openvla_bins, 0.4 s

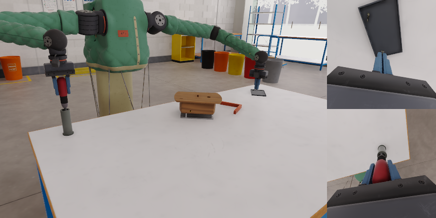R -427 -74 1009, -1 94 34, -87 16 -46, 35. L 651 -151 1663, -1 94 35, 73 25 -64, 2. Camera 477, 1 -94 -34

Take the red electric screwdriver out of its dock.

129 65 105 128 128 128 58 128 128 128 128 128 128 1
